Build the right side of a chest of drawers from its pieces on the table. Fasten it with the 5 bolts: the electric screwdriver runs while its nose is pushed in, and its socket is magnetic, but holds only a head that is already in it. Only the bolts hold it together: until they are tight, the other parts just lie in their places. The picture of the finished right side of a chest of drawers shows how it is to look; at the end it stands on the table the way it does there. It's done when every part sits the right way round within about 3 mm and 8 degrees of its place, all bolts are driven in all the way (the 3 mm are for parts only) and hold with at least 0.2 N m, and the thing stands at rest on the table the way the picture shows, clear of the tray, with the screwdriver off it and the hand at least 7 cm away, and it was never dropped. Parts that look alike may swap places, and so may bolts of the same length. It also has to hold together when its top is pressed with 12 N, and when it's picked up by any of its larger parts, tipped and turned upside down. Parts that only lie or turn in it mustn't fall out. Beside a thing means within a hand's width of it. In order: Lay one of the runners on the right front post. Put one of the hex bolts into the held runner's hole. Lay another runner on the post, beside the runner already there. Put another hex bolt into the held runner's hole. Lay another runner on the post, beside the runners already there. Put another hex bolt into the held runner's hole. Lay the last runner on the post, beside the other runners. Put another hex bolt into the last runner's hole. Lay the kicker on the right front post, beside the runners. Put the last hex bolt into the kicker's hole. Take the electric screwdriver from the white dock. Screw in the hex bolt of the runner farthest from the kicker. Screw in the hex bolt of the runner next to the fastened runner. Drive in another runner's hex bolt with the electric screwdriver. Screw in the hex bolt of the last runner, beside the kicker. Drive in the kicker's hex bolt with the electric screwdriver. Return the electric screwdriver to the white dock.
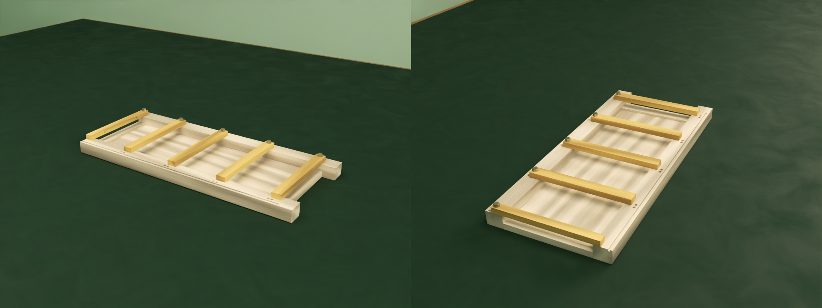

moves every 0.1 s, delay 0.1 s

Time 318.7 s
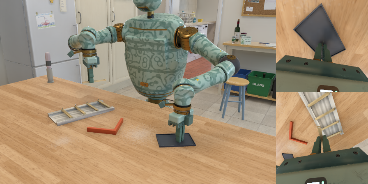C520 R442589534501600500462500593008e412550598 L543629466500600500568499574006e600560508

R501506498499525497500 L494483504501506502500
R503507498500529496500 L489482508501509504500
R503507497501531496500 L483481511500514505500
R502507496501533495500 L478481514500519506500
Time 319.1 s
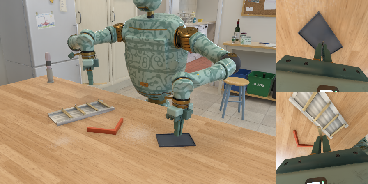C520 R443592533505600499498501600008e411550599 L540623468497600502574501567006e601558507

R501508497501533495500 L473482519500524508500
R501508497501533495500 L469483522500527510500
R501507498502533495500e498504503 L467485524500529511500
R501507498503533495500 L465485525499530512500
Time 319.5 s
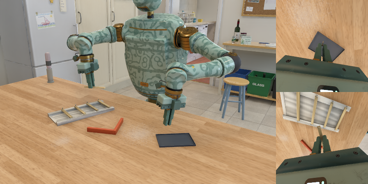C520 R443595532511599497547497588008e410549600 L528614475486599504592511537006e600558507

R501508497503532495500 L465486525497530513500
R502508496503532494500 L465486525495530514500
R502508496504532494500 L466487524494530514500
R502508496505533494500 L466488524494530514500
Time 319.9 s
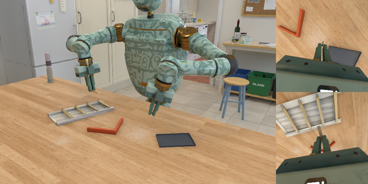C520 R444599530517598494584488554008e409551601 L513608486470595509595530491006e597560506

R502508496505532494500 L466488524492529515500
R502508497505532493500 L465489525491528515500
R502508497506532493500 L464489525489528516500
R502508497507532493500 L464490525488527516500
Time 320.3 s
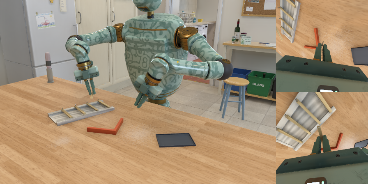C520 R445603528523597492597477505008e409551601 L497603497456588516572545447006e591565506

R502508496507532493500 L465490526487526517500
R502508496507532493500 L465490526486526517500e481521505
R502507497508532493500 L465490526485525518500
R501508497509532493500 L465491526484524518500
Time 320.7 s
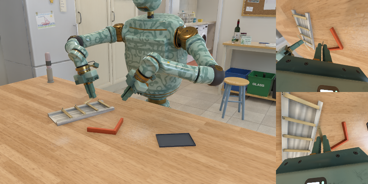C520 R446607526529595490584469456008e409551601 L482599508442579521531545416006e583573507

R502508497509531492500 L467492525483522518500
R503508497509531492500 L468494524483521518500
R502508497509530492500 L471497522484519516500
R503506497509527493500 L473499519486516514500
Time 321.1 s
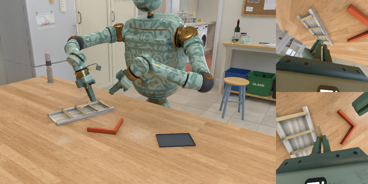C520 R446611524535593488549471418008e409552601 L466596519430567525488524404006e573582510

R503503499508523494500 L477502516489512512500
R503499500506519495500 L482504512491509509500
R504496501504513496500 L488505509494506506500
R504494502502507498500 L492506505497503503500
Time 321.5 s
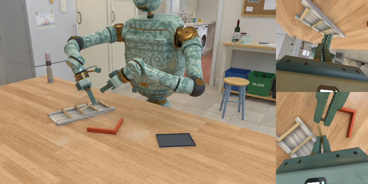C520 R448613523539591485513479403008e409552601 L456597526424558529466503406006e566588514

R503494501501503499500 L496506502499501502500
R502495501 L498504501
R501497501500500500500 L500502500
hold
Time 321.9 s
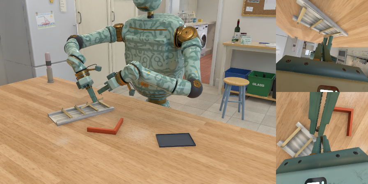C520 R449610524540591485506481402008e409551602 L453599527423556530463499407006e564590516

hold
hold
hold
L500499500
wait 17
L501501500
L502502500
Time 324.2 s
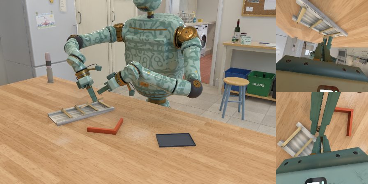C520 R449610524540591485506481402008e409551602 L453600527423556530464499407006e564590516

L502503500
L501503501
L502503501
L502502500
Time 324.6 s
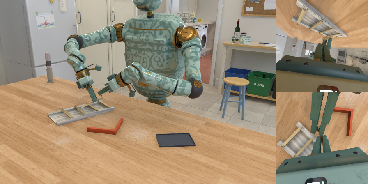C520 R449610524540591485506481402008e409551602 L454601527423556530464499407006e565590517

L503500500
L503499500
L502499498
L500500498
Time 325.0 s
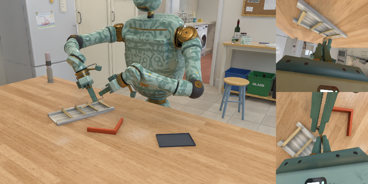C520 R449610524540591485506481402008e409551602 L455601527423556530464499407006e566591517

L499501499
L498501500
L498501501
L500500503
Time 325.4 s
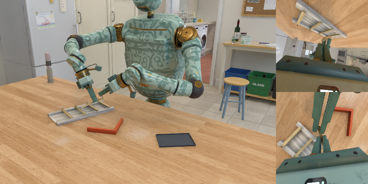C520 R449610524539591485506481402008e409551602 L454602526423556530464499407006e566591517

hold
L502499502
L502499500
hold
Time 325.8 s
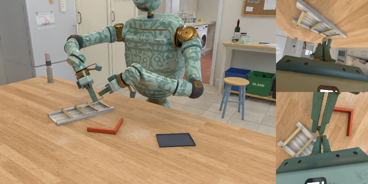C520 R449610524540591485506481402008e409551602 L454602527423556530464499407006e566591517

L500500498
hold
L499500500
hold
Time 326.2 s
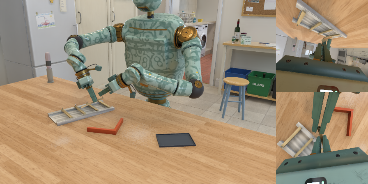C520 R449610524539591485506481402008e409551602 L454602526423556530463500407006e566591517

L500500502
L501500502
L502500502
L502499501
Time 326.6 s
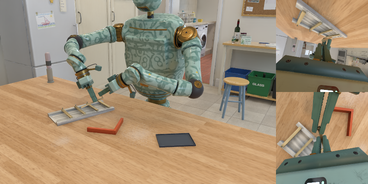C520 R449610524540591485506481402008e409551602 L454602527423556530464499407006e566591517

L501499500
R500499500500501500500 L500500499
hold
L501500501
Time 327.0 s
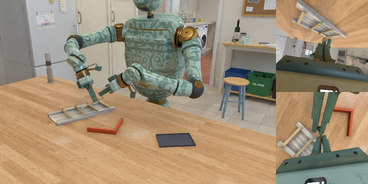C520 R449610524540591485505481402008e409551602 L455602526423556530464499407006e566591517

hold
hold
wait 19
L500500500
L500501500e499503503
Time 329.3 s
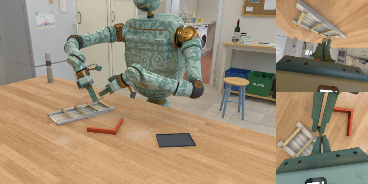C520 R449610524540591485505481402008e409551602 L455602526423556530464499407006e566591517

L501501500
L502502500
L502502500
hold
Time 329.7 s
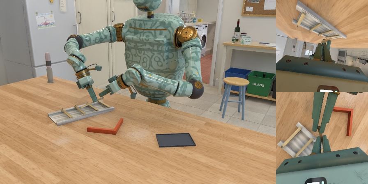C520 R449610524539591485505481402008e409551602 L455603526423556530464499407006e566592518

L500501501
hold
hold
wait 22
L500499500500500500514
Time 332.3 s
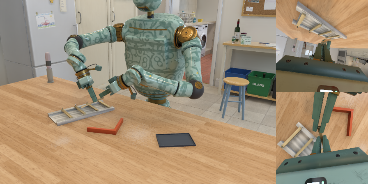C520 R449610524539591485505481402008e409551602 L455604526423556530464499407006e567592518

L500499500500500500507
hold
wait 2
L501499501
L501498501
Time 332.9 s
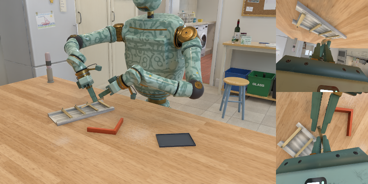C520 R449610524540591485505481402008e409551602 L455603526423556530464499407013e567592518

L501498500
L502496500
L505492499
L507488498
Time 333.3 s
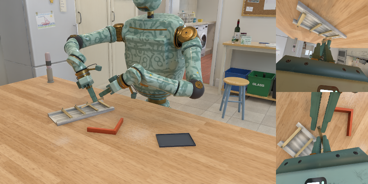C520 R449610524540591485505481402008e409551602 L456602526423556530464499407013e567591518

L508485497
L509484497
L509484497
L508486497
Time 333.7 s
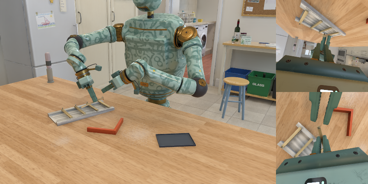C520 R449610524540591485505481402008e409551602 L459596525423556530464499407013e570588515

L506490498
L504494499
hold
hold
